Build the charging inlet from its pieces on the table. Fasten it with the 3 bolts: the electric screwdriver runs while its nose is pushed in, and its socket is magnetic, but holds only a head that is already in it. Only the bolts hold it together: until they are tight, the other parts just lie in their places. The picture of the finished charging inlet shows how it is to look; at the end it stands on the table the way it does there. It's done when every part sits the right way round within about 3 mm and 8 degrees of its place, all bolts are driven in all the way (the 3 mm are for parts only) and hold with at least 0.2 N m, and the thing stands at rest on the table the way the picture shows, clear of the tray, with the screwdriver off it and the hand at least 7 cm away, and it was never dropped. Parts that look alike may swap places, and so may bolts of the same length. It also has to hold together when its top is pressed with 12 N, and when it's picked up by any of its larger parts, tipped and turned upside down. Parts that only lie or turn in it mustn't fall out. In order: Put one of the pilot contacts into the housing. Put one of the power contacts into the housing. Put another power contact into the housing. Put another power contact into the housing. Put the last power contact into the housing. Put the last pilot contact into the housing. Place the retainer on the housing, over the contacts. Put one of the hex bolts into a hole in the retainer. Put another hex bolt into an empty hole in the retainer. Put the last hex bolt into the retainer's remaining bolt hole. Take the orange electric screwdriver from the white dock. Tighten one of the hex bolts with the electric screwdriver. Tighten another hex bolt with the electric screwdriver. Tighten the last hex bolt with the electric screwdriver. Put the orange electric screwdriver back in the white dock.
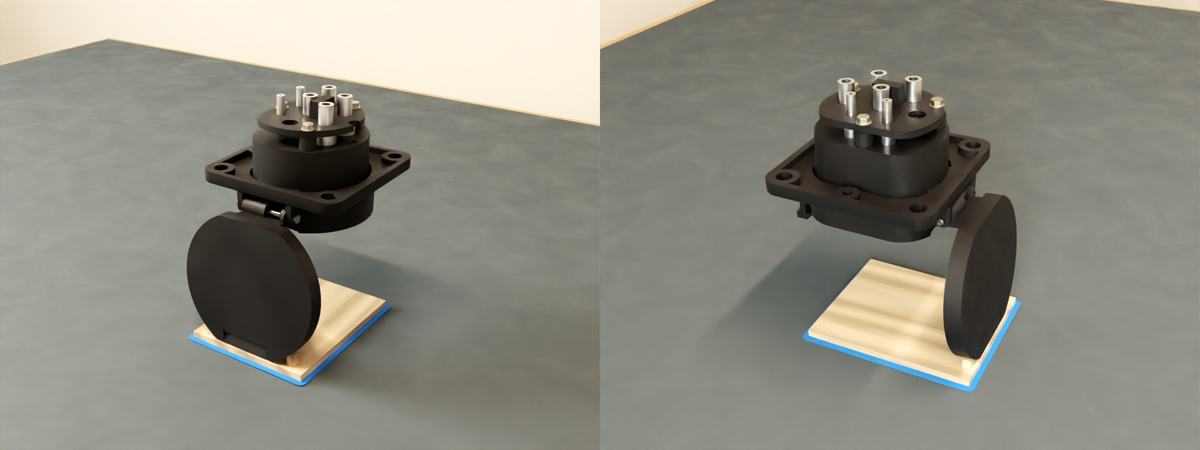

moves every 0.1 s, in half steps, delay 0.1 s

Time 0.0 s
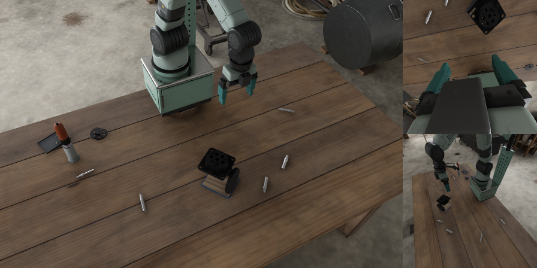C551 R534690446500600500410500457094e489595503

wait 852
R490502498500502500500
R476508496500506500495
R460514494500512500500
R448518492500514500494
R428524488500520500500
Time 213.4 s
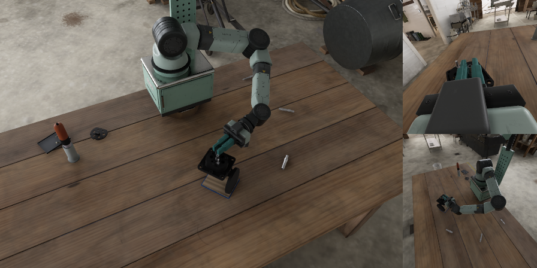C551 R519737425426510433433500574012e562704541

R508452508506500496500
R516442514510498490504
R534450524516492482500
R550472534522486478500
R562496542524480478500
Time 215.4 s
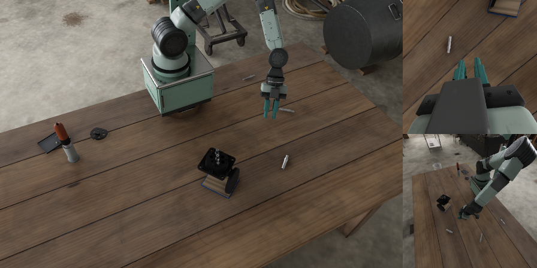C551 R575739469495586450400500510021e545630545

R554512548524468500500
R552510546524468502500
R550508546522468502503
R546508546520466502504
R546508544520466504500
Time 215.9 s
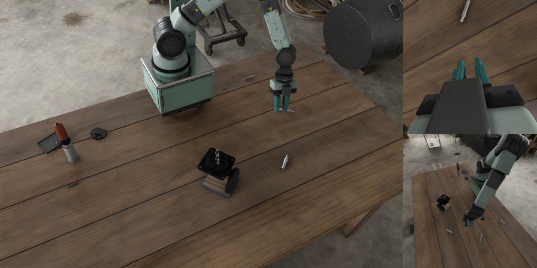C551 R589742481506595468402499480025e543624533

R544506542518466506500
R544504540516464506500
R542504540516464506500
R540504538514464506503
R536502536514464508500
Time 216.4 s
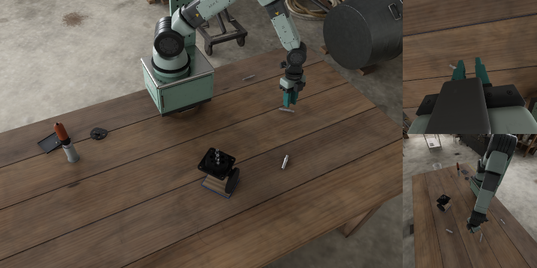C551 R600743492508599485413499450029e544624522

R536500536512464508496
R536500534510464508500
R534500536510462510500
R532500536510462510500
R532500534508464510500
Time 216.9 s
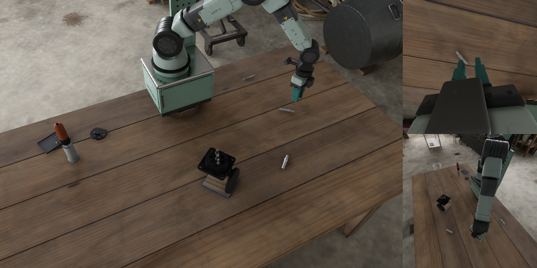C551 R609743501502600497435499424024e548629515

R532504534508464510500
R530512532508464510500
R526528532506464510504
R520556528504470510500
R512576522502476508500
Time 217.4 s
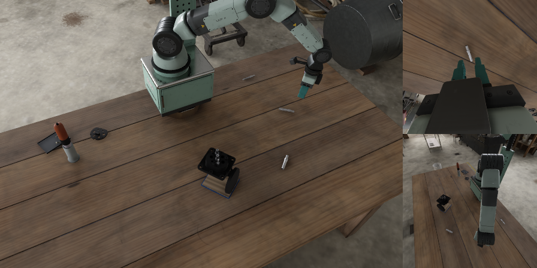C551 R617747510493600503463500407024e554639513

R502580516502486504500
R496568510
R496550504500500500500
R498528502
hold
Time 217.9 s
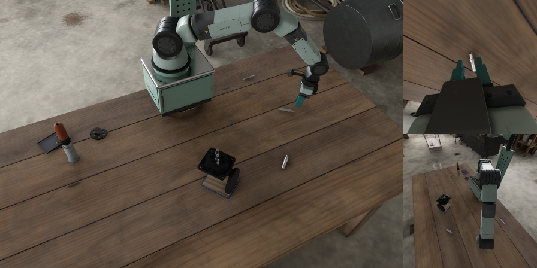C551 R617765513489599503471500404028e560653514

R500502500500500500503
hold
hold
R500500500500500500496
hold
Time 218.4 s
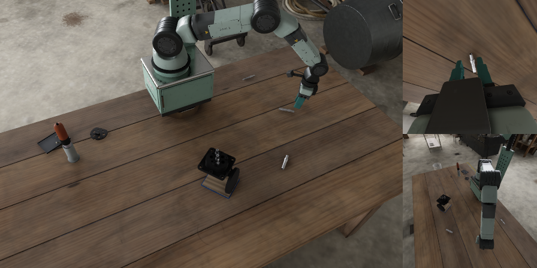C551 R617765513489599503471500404031e561654514

hold
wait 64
R500502500
R498508498
R496520498
R494538498
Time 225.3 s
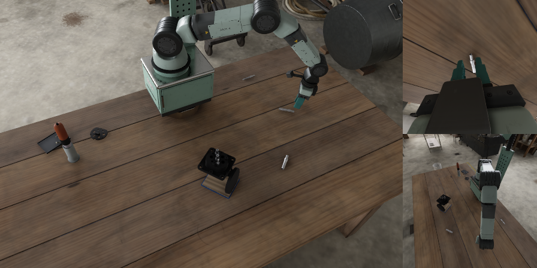C551 R617766513489599503471500404027e561654514

R492550498
R494546496
R496536498
R498526500
R500518502
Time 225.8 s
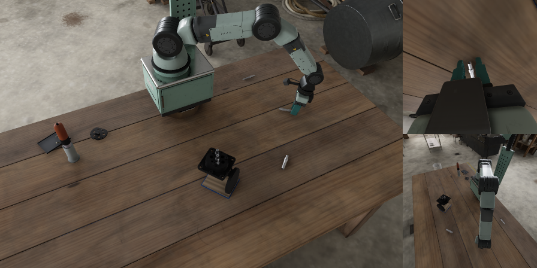C551 R615777513489599503471500404027e563661513

hold
R500502500
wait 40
R500502500
hold
R502502500
hold
R502504500500500498474
hold
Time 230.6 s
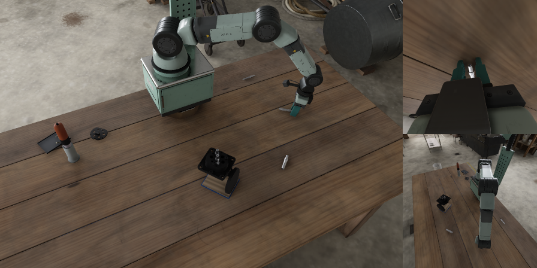C551 R615778513489599503471500404027e563663513

hold
hold
hold
hold
hold
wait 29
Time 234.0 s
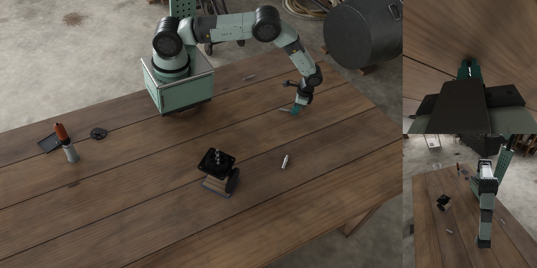C551 R616778512490599503471500404009e563663513

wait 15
R498502502
R498496502
R500486502
R500462498
R496440496
R486424486500498500500
R474418476500496498500
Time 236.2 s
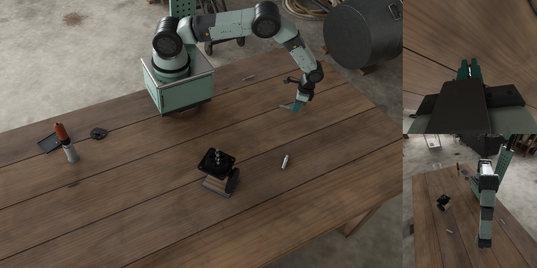C551 R615772512490599503471500404009e562657513

R458422462498494496500
R444434448498492496500
R432448438498490496500
R424456434498488494500
R420460434498488492500
